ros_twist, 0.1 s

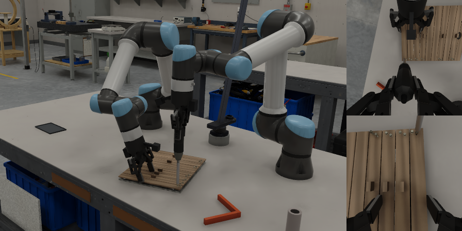R 545 45 30, -17 30 -94, 94 32 -6, 85. L 523 187 232, 1 -1 -100, -95 -32 -1, 35. Camera 1555 1042 698, -72 -62 -29, -66 75 3

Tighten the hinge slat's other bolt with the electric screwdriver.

right_twist: {linear: {x: 0.000, y: 0.000, z: 0.000}, angular: {x: 0.00, y: 0.00, z: 0.00}}
right_gripper: {position: 0.085}
left_twist: {linear: {x: 0.000, y: 0.000, z: -0.021}, angular: {x: 0.00, y: 0.00, z: 0.00}}
left_gripper: {position: 0.025}
